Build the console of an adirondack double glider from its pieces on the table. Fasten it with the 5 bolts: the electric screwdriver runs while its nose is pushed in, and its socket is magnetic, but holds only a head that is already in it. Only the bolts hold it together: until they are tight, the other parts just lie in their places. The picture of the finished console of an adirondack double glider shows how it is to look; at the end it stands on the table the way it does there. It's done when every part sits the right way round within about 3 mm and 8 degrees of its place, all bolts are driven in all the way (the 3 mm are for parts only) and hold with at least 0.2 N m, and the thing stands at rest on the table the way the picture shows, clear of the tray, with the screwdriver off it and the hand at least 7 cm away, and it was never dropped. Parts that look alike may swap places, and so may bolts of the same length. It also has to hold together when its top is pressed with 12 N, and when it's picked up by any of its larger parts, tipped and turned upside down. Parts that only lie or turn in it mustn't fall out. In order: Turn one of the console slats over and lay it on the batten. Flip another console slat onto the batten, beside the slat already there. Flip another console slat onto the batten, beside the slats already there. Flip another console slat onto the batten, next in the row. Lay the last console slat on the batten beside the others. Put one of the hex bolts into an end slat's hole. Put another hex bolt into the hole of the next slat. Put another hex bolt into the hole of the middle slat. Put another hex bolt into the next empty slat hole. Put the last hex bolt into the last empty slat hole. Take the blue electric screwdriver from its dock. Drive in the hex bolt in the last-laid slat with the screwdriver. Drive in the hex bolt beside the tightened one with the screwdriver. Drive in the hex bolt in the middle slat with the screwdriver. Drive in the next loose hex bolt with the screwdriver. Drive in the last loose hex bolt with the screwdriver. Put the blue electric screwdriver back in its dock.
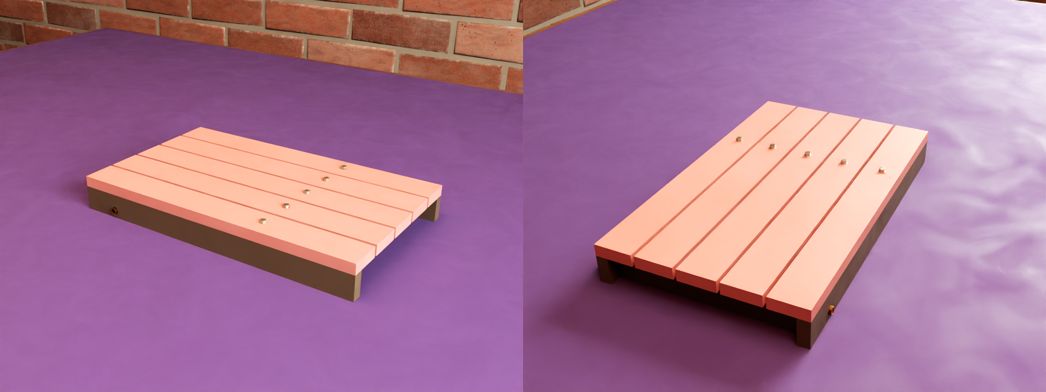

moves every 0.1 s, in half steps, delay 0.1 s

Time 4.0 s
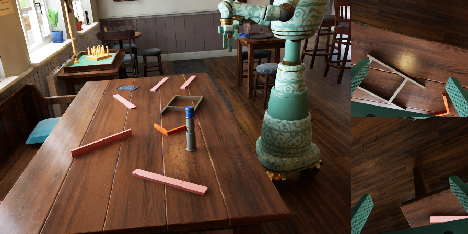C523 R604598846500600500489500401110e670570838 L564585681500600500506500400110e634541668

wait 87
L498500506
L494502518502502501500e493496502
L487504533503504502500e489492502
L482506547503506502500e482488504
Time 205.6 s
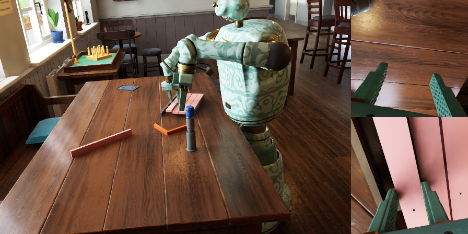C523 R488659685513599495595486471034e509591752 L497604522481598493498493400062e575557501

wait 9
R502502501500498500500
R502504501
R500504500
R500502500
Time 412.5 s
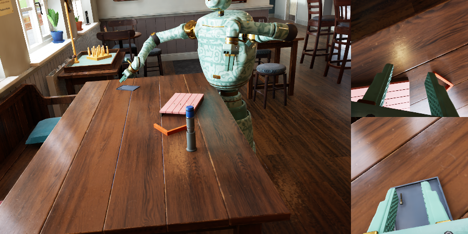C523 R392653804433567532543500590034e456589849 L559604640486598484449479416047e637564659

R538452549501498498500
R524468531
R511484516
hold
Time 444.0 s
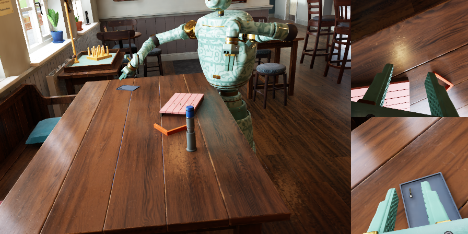C523 R392650797436568536548500588034e454594842 L559604640486598484449479416047e637564659

R500510500
hold
hold
hold
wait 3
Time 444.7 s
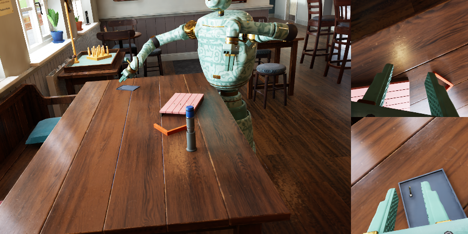C523 R391653797436567537550500587034e454596841 L559604640486598484449479416047e637564659

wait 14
R499510502500498500494
R492526504502496501500
R488538506503494500492
R485542506
R488536506500496500500
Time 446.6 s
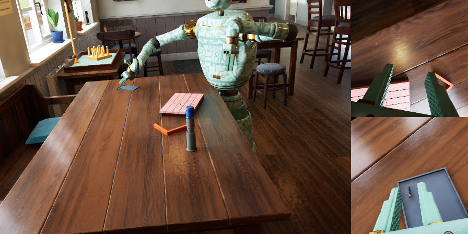C523 R390658798435567536548499588024e454597840 L559604640486598484449479416047e637564659

R492528504
R496516502
hold
R500500500
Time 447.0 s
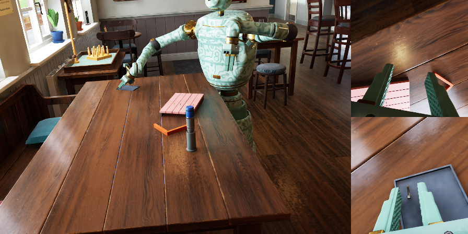C523 R388664799434567535546499589024e455600839 L559604640486598484449479416047e637564659

hold
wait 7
R500500500500500500492
R497500500500502500500
R497502500500506500489
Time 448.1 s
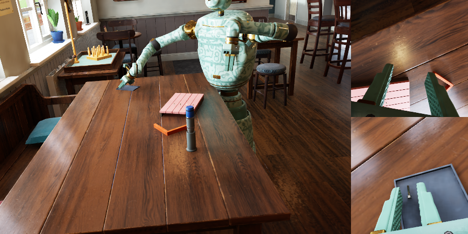C523 R388665799434567535546499589016e455600839 L559604640486598484449479416047e637564659

R497502500
R499502502497504500500
R499502502
R500504503
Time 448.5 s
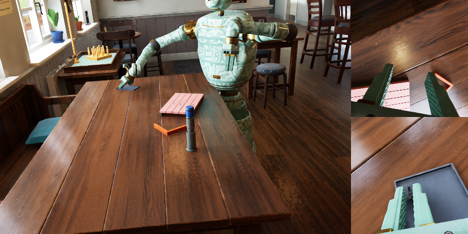C523 R387665799435567536549500587011e454601837 L559604640486598484449479416047e637564659

hold
R500502500
R500502500
R502504501
